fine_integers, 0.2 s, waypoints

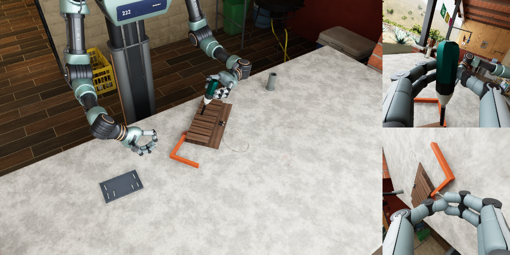R 514 -191 87, 17 71 -69, -3 -69 -72, 0, tips 0 -6 128, 12 4 130, -12 3 130. L 528 75 262, 31 -94 11, -92 -27 27, 27, tips 0 23 145, 12 -21 147, -12 -22 146. Base. Camera 1252 -496 964, -59 39 -70, 55 84 0
51409,-19068,8711,-23329,1242,-1821,0,0,-552,12841,1151,431,12971,-1151,341,12979,52781,7512,26176,14106,-7544,12977,2684,0,2265,14478,1151,-2092,14665,-1152,-2167,14615,0,0,0

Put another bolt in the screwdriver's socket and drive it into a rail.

51653,-8471,9911,-20359,-2994,-6208,0,0,-465,12711,1151,416,12884,-1151,173,12891,55322,2263,29676,11064,-6879,13319,1204,0,-489,13284,1152,161,13787,-1152,-129,13852,7,-2,-2
